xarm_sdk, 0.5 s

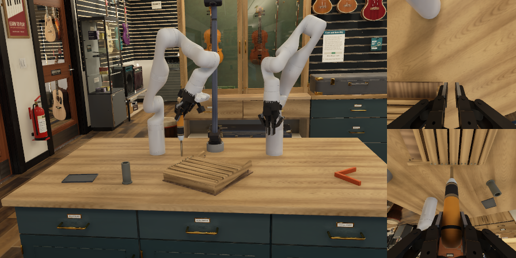R 369 -126 286, -28 -47 -84, 87 -50 -1, 31. L 296 294 195, 0 -1 -100, 50 87 -1, 14. Camera 2002 176 633, -96 -14 -24, -14 99 -4
right.set_servo_cartesian([368.9, -126.4, 286.1, -179.4, 32.9, 60.4])
right.set_gripper_position(311)
left.set_servo_cartesian([296.2, 294.0, 194.8, -179.4, 0.1, 150.0])
left.set_gripper_position(140)

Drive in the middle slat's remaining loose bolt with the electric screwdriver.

right.set_servo_cartesian([370.5, -123.5, 273.6, -179.4, 32.9, 60.4])
right.set_gripper_position(214)
left.set_servo_cartesian([296.4, 294.1, 195.1, -179.4, 0.1, 150.0])
